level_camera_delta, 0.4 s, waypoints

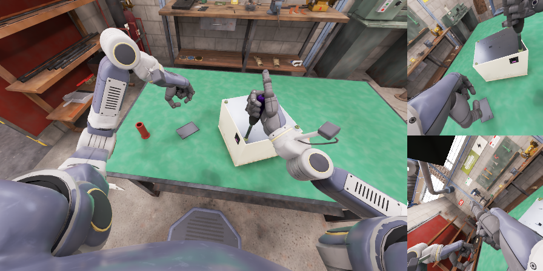R 97 240 304, -92 -11 39, 40 -17 90, 0, tips 65 95 80, 22 35 63, 6 31 58, -11 28 52, -28 41 70. L -77 340 378, 5 100 -6, -77 0 -64, 5, tips 17 -32 107, 18 -62 108, 6 -43 74, -10 -41 66, -21 -39 59. Base. Camera 1380, 0 82 58, 100 0 0

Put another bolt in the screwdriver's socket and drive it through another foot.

R499500497500500500500t499500500i500501498m500502500r500501499l500500499 L500500500t500500500i500500500m500500500r500500500l500500500 B500500500
